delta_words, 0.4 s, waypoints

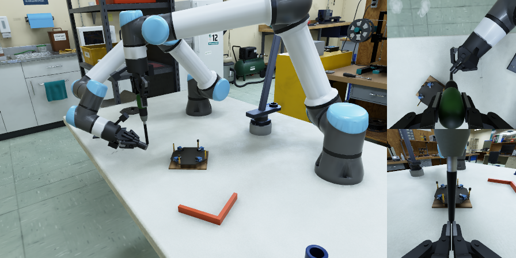R -226 471 997, 89 44 -9, -10 0 -99, 2. L -202 286 993, 1 100 1, -52 0 86, 36. Camera 1295, -2 38 92, 100 5 0

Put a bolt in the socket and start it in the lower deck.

R right 0 open 14 L down 1 tipaway 0 close 10
